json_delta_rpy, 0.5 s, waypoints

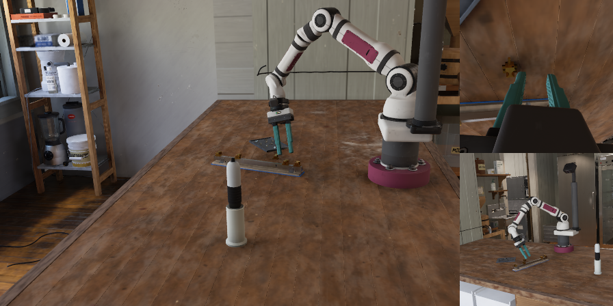R 344 -143 32, -16 41 -90, -96 13 24, 29. Camera 206 1356 516, 20 -93 -31, -98 -20 -4

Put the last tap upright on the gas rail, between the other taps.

{"arm": {"position": {"x": 19.5, "y": -7.6, "z": 6.6}, "rotation": {"roll": -18.9, "pitch": -5.2, "yaw": 1.9}}}
